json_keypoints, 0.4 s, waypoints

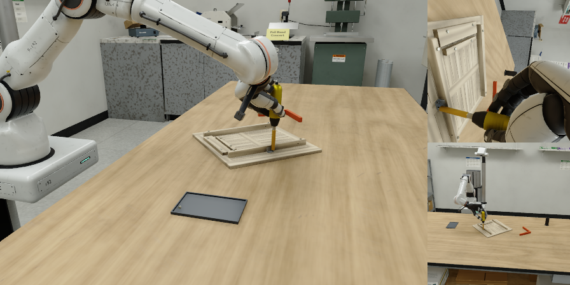R 732 258 900, 50 62 -60, -77 64 1, 24, tips 22 45 176, 33 91 178, 8 89 178, -14 61 80, -31 59 73. Base. Camera 858 -742 1167, -28 90 -34, 96 29 -1
{"arm": {"points": [671.1, 183.3, 971.9, 748.8, 244.0, 899.9, 714.6, 272.1, 900.3], "thumb": [21.9, 44.5, 176.1], "index": [33.3, 91.1, 178.1], "middle": [8.0, 89.1, 178.0], "ring": [-14.2, 61.4, 79.7], "little": [-31.2, 58.9, 72.6]}, "base": [0.0, 0.0, 0.000]}

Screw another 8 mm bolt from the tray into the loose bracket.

{"arm": {"points": [669.6, 184.9, 971.5, 741.7, 250.2, 899.6, 718.7, 269.1, 899.9], "thumb": [25.4, 78.6, 163.0], "index": [31.3, 73.7, 172.3], "middle": [7.9, 72.3, 170.5], "ring": [-14.3, 61.7, 79.2], "little": [-30.6, 58.9, 72.8]}, "base": [-0.1, 0.0, 0.000]}
